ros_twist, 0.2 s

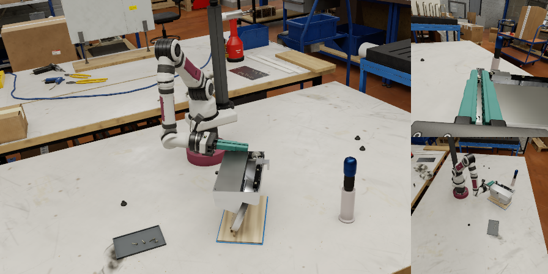R 340 8 195, 54 83 -13, 84 -54 0, 6. Camera 1382 -471 818, -85 29 -45, 37 92 -10

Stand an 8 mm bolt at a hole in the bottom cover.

twist: {linear: {x: -0.001, y: 0.007, z: -0.004}, angular: {x: 0.00, y: 0.00, z: 0.00}}
gripper: {position: 0.000}
